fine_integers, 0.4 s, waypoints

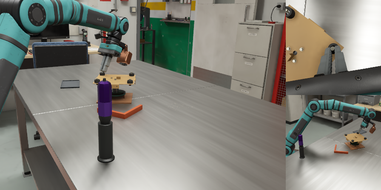R 708 436 121, -42 -14 -90, -33 95 0, 8. Base. Camera 198 -794 398, 49 82 -29, 86 -51 2
70788,43566,12146,4437,-26527,1007,821,0,0,0

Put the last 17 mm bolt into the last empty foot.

70790,43570,11686,4438,-26528,1002,0,-5,-22,-1
